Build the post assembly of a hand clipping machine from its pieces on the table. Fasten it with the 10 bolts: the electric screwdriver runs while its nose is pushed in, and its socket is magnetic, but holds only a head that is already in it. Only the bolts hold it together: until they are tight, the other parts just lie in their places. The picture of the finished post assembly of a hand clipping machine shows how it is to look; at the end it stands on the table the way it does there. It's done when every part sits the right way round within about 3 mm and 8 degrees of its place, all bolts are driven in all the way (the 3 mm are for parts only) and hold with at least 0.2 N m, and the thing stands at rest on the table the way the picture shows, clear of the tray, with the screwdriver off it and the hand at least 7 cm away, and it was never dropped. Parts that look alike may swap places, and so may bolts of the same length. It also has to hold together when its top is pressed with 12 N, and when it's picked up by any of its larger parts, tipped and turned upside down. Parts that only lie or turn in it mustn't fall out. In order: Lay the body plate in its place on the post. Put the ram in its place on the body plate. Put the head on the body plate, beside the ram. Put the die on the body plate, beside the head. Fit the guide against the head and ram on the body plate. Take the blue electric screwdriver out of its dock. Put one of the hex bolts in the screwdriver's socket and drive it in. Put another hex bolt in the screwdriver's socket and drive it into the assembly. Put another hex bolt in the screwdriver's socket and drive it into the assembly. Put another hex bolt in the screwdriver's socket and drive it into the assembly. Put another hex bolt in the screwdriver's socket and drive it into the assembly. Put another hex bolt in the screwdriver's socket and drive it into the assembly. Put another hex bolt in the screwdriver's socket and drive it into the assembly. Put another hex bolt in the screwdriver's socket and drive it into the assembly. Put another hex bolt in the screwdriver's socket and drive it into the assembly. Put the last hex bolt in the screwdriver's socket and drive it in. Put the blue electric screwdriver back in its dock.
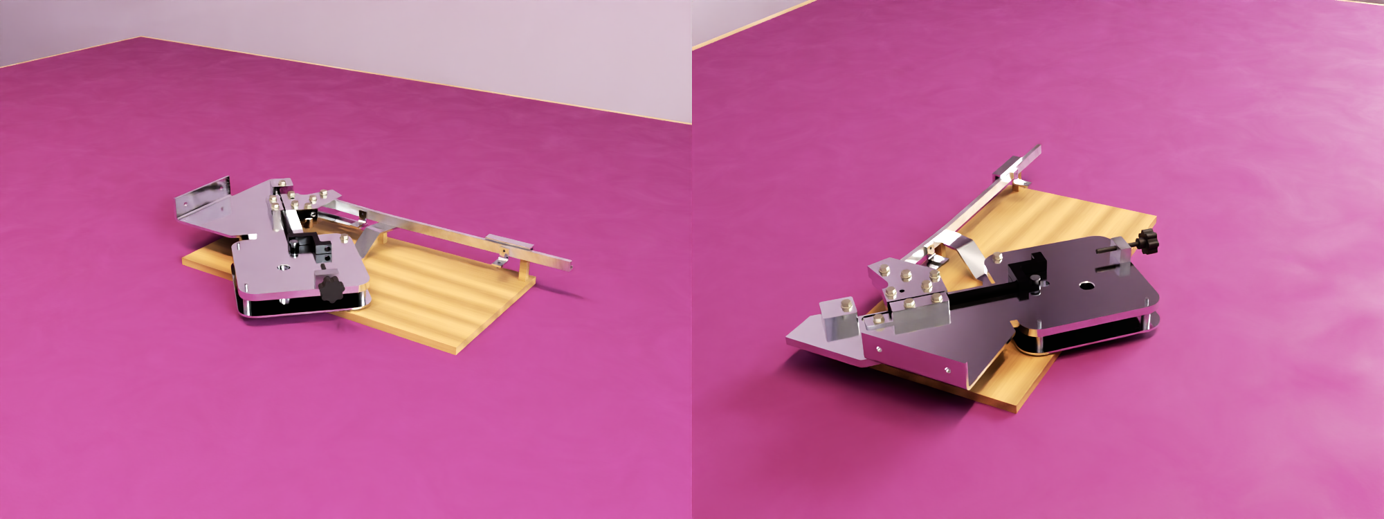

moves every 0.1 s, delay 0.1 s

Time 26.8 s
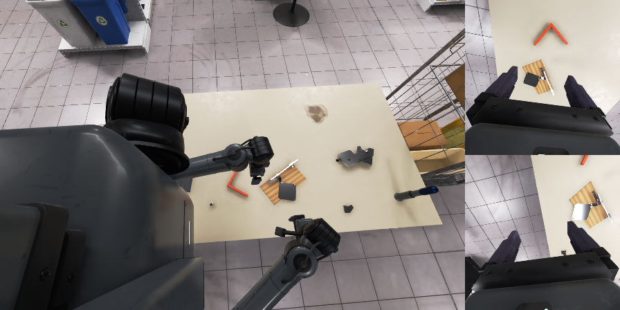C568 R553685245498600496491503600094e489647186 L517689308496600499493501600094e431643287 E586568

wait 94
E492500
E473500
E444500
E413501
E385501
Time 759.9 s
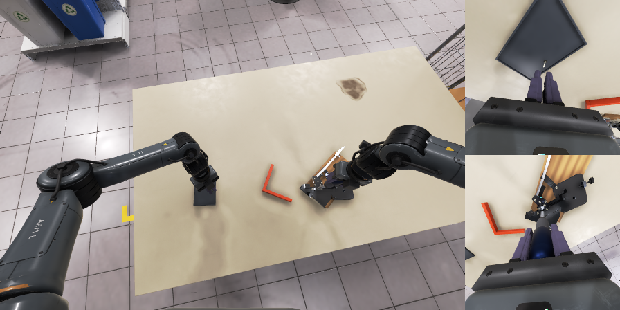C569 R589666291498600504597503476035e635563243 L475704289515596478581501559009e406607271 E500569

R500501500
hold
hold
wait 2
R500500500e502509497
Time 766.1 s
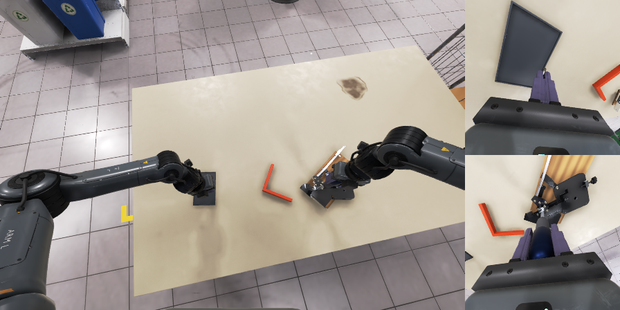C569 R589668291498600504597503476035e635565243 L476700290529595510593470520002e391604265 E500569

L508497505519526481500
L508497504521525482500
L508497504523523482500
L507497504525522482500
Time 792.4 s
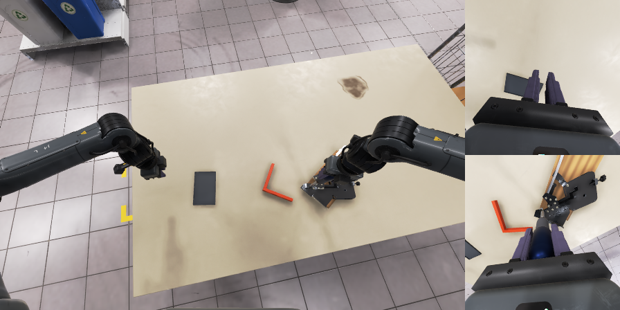C569 R580662294498600504597503476035e631561250 L428676300495600498483501598017e374583260 E500569

R498499502
hold
R499499500
R500499498
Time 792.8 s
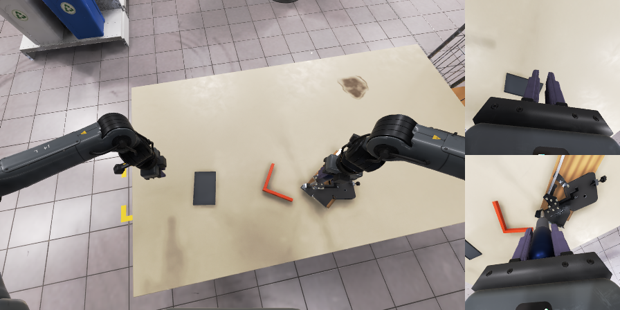C569 R579662294498600504597503476035e630561251 L428676300495600498483501598017e374583260 E500569

R501499498
hold
R502499501
hold
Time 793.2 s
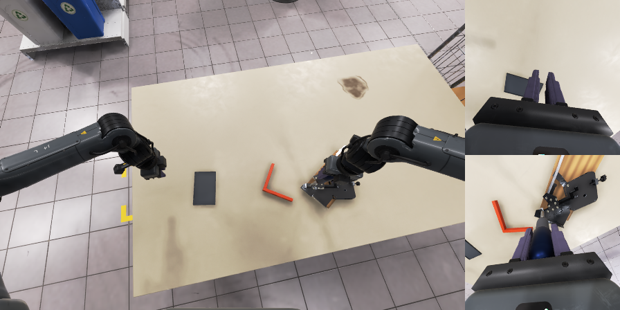C569 R580662294498600504597503476035e631561250 L428676300495600498483501598017e374583260 E500569

R500499502
R499499502
L500500500
R499500499
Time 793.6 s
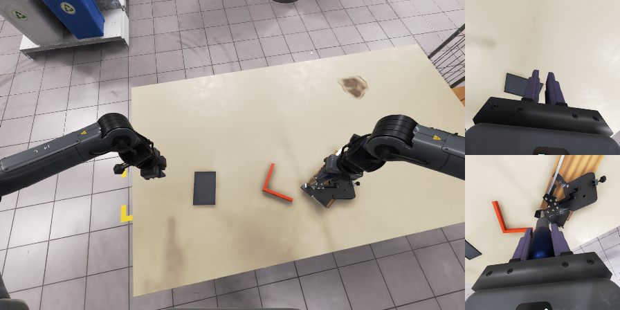C569 R580662294498600504597503476035e630561251 L428676300495600498483501598017e374583260 E500569

hold
R500501499
hold
hold
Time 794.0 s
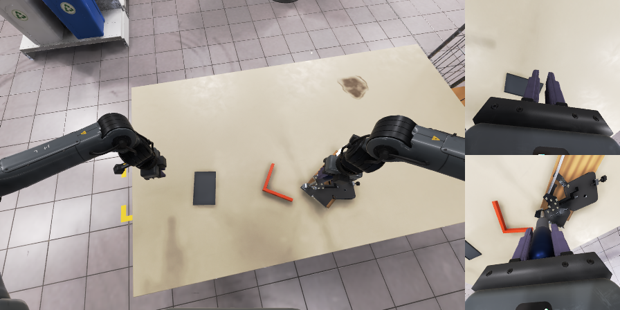C569 R579662294498600504597503476035e630561251 L428676299495600498483501598017e374583260 E500569

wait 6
R500500500
R500502500
R500503500
hold
